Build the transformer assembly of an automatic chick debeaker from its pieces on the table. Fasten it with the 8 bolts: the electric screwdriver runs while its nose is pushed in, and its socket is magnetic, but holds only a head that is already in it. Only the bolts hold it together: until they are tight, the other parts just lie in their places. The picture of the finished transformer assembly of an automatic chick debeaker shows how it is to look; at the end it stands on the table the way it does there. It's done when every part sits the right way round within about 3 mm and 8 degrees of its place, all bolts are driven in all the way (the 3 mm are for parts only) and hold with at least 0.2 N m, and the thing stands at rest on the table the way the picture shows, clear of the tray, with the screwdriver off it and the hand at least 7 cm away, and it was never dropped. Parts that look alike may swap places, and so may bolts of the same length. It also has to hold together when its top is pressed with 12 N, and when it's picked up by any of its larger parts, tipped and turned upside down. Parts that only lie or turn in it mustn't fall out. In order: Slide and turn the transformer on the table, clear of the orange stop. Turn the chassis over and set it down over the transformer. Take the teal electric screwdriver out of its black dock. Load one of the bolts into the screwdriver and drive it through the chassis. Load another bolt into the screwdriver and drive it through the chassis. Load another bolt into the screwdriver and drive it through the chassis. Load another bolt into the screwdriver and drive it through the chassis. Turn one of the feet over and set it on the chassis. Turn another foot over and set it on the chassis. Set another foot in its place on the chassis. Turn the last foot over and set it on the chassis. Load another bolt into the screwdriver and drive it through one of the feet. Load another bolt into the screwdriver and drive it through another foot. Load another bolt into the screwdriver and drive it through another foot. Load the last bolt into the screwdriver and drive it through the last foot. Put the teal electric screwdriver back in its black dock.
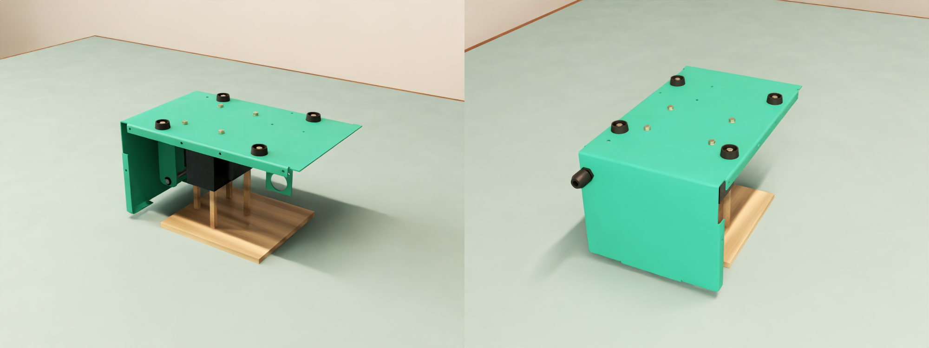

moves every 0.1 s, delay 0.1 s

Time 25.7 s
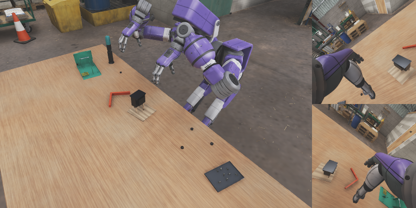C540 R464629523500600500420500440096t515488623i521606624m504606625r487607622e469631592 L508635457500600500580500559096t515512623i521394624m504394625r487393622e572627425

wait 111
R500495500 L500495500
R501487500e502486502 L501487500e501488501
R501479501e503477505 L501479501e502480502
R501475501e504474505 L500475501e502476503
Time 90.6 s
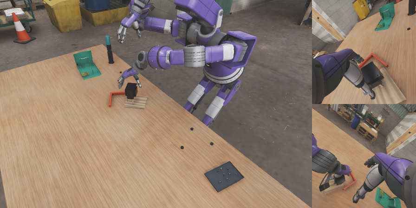C540 R464616523500600500420500440096t515488623i521606624m504606625r487607622e471617593 L461681502501600500599499486096t515512623i521395625m504393625r487393622e541609454

L500522500
L500517500
hold
L500502500
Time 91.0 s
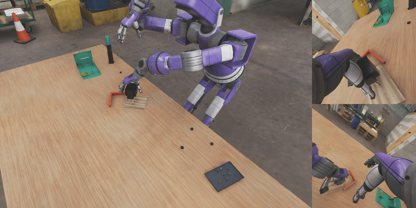C540 R464616523500600500420500440096t515488623i521606624m504606625r487607622e471617594 L461691502501600500599499486096t515512623i521395625m504393625r487393622e539615455

L500500500
hold
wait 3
Lt500495501i500505501m500505500r500505500
hold
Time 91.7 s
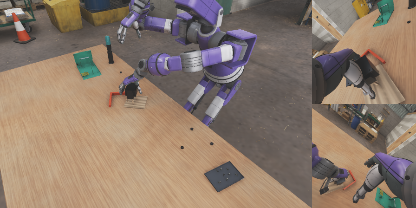C540 R464616523500600500420500440096t515488623i521606624m504606625r487607622e471617594 L461692502501600500599499486096t515512623i521395625m504393625r487393622e539615455

Lt500495501m500505500r500505500
Lt500493500i500499499m500505500r500505500
Li500497498m500505500r500505500
Lt500495500i500496498m500505500r500505500
Lt500494500m500505500r500505500
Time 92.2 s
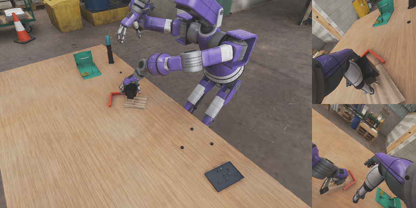C540 R464616523500600500420500440096t515488623i521606624m504606625r487607622e471617594 L461692502501600500599499486085t515503624i521405627m504401625r488402622e539615455

Lt500493500i500492498m500505500r500505500
Lm500505500r500505500
Lt500494500m500505500r500505500
Lt500494500m500505500r500505500
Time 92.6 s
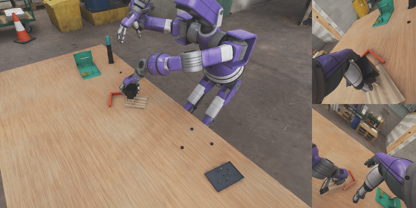C540 R464616523500600500420500440096t515488623i521606624m504606625r487607622e471617594 L461692502501600500599499486077t515495624i521398625m504408625r488408622e539615455

Lm500505500r500505500
Lt499500500m500505500r500505500
Lm500505500r500505500
Lm500505500r500505500
Lt500494500i500502501m500501500r500495500
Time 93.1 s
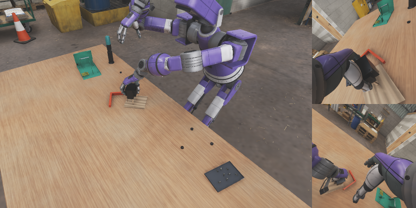C540 R464616523500600500420500440096t515488623i521606624m504606625r487607622e471617594 L461692502501600500599499486073t515493624i521397625m504414625r488414622e539615455

Lt501476498i500511503m500505499
Lt503461493i500521504m500509499
Lt504456490i500523503m500513498r500501500
Lt504457489i500518501m500517497r500506500
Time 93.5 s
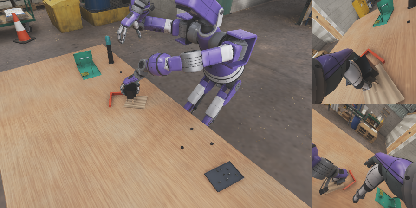C540 R464616523500600500420500440096t515488623i521606624m504606625r487607622e471617594 L461692502501600500599499486064t515489624i521408628m504414625r488410622e539615455

Lt504457488m500518497
Li499509500r500506500
Lt504456487m500518496r500503500
hold
Lt504457488
Lr500504500
hold
L500497497
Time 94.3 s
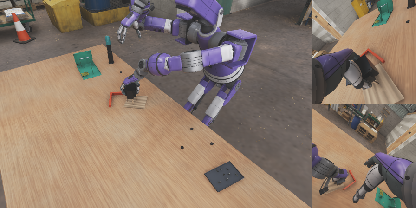C540 R464616523500600500420500440096t515488623i521606624m504606625r487607622e471617594 L461692502502600500599498485060t515489625i520413628m504414625r487413622e539615455

L503494494
L509493486t503458488i500510501r500506500
L516494477500498501500t502460488i500512501m500521496
L516495475500492501500t499461488i500515501
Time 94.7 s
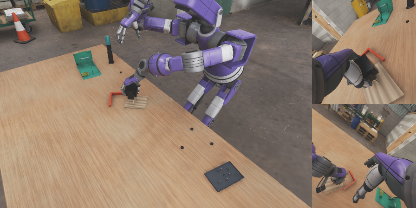C540 R463616524500600500420500440096t515488623i521606624m504606625r487607622e471617594 L463691499502600500599498485060t519486625i520409628m504412625r487412622e541614453

L511490479500485501500
L506490483500482501500t496462488m501522496e505495496
Re500500500 L503492486500482501500t496461488r501506499
L502492488500482501500t501460487i500516500m501517497e499497501
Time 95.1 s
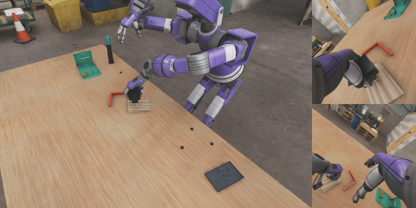C540 R464616523500600499420500440096t515488623i521606624m504606625r487607622e471616594 L467690491502600500600498507060t518487625i520411628m504413625r487413622e545613447

L504492489500482501500
L505492487499481501500i499515501m500518497r500507500e499495502
L505492488499481501500t502459488r500506500
L504492488499482501500e498497503
